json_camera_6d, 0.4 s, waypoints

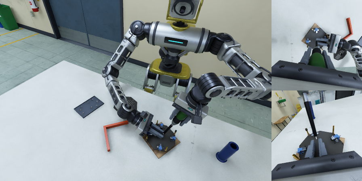R 123 212 692, 84 54 2, -38 62 -69, 13. L 169 119 579, -27 65 71, -84 -52 15, 36. Base. Camera 658, 4 -73 -68
{"right": {"position": [0.123, 0.212, 0.692], "rotation": [0.386, -0.575, -0.721, -0.376, 0.616, -0.692], "gripper": 0.013}, "left": {"position": [0.169, 0.119, 0.579], "rotation": [-0.470, 0.556, -0.686, -0.840, -0.520, 0.153], "gripper": 0.036}, "base": [0.000, 0.000, 0.000]}

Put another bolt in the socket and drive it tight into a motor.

{"right": {"position": [0.122, 0.211, 0.692], "rotation": [0.391, -0.568, -0.725, -0.374, 0.622, -0.688], "gripper": 0.013}, "left": {"position": [0.137, 0.141, 0.545], "rotation": [-0.477, 0.569, -0.670, -0.874, -0.386, 0.294], "gripper": 0.026}, "base": [0.000, 0.000, 0.000]}
